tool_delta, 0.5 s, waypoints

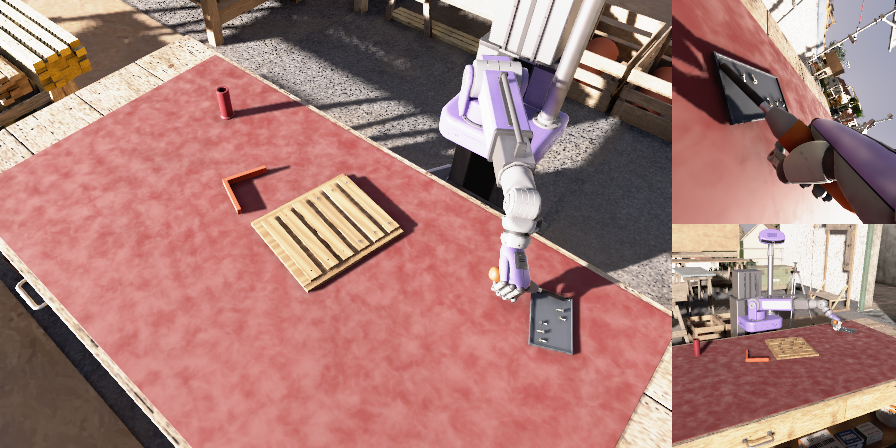R 387 1074 654, -34 93 -10, 21 -3 -98, 0, tips 37 65 101, 19 31 73, 6 29 74, -8 26 69, -20 27 69. Base. Camera 1092, 0 77 63, 100 0 0

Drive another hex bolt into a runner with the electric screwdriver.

R504495499514502501500t498504498i501498489m499500498r499503484l502500484 B500500500
